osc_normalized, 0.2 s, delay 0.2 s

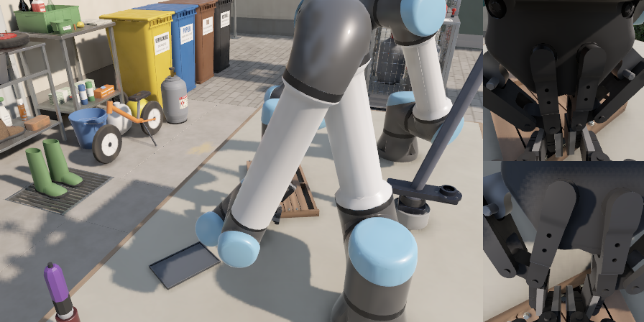R 360 134 812, 1 2 -100, 100 -5 1, 5. L 363 150 808, -18 -92 -34, -98 20 -1, 32. Camera 72 1046 1454, 34 -82 -47, -93 -38 -2

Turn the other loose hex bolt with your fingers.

[0.000, 0.000, 0.000, 0.000, 0.000, 0.000, 1.00, 0.000, 0.000, 0.000, 0.000, 0.000, 0.000, 1.00]
